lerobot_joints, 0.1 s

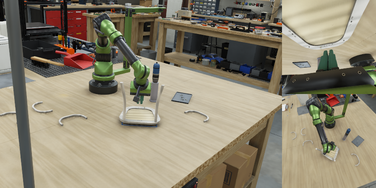R joints 47 45 38 94 -34 90 -166, 356 -68 65, -36 41 -84, -75 -66 0, 6. Camera 1207 -1032 596, -62 70 -36, 73 68 6
{"j1.pos": 46.7, "j2.pos": 45.4, "j3.pos": 38.0, "j4.pos": 94.0, "j5.pos": -33.8, "j6.pos": 90.4, "j7.pos": -166.3, "grip.pos": 6}

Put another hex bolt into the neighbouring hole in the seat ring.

{"j1.pos": 48.0, "j2.pos": 46.9, "j3.pos": 36.7, "j4.pos": 92.9, "j5.pos": -35.4, "j6.pos": 90.9, "j7.pos": -168.5, "grip.pos": 0}
